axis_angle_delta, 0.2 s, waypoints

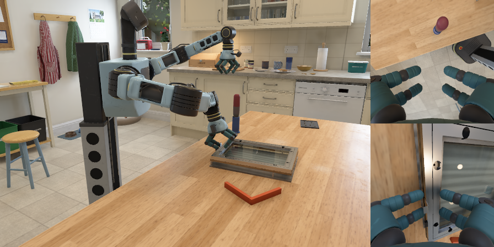R 462 -113 35, 29 -13 -95, 86 -39 32, 24, tips 18 -21 108, 19 20 109, -19 20 109, -19 -20 108. L 513 325 301, 0 0 -100, -76 -64 0, 35, tips 19 26 110, 19 -25 110, -19 -25 110, -19 26 110. Base. Camera 345 -1257 485, -4 96 -28, 100 4 -1

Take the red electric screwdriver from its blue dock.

right position: 0.0 0.0 0.1; gripper: 2.6; thumb: 0.0 -0.1 0.1; index: 0.0 0.2 0.0; middle: 0.0 0.2 0.0; ring: 0.0 -0.1 0.1
left position: 0.0 0.0 0.0; gripper: 3.5; thumb: 0.0 -0.1 0.0; index: 0.0 0.0 0.0; middle: 0.0 0.0 0.0; ring: 0.0 0.1 0.0
base: 0.0 0.0 0.0
